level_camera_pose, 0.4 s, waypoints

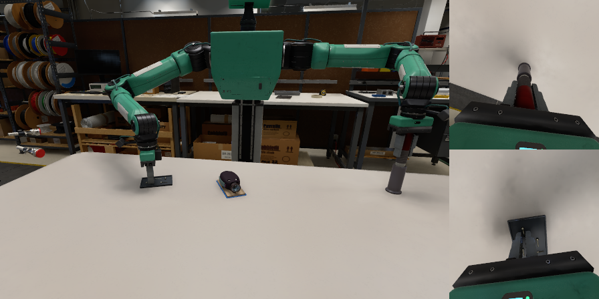R -271 391 794, 0 100 0, -24 0 97, 8. L 591 267 742, 1 100 0, -100 1 -9, 30. Base. Camera 1170, 0 33 95, 100 0 0
R432598448500600500476500597008 L648567435501600500400501491030 B500500500

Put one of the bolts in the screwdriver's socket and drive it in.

R432599448500600500476500597009 L648567435500600500400500491000
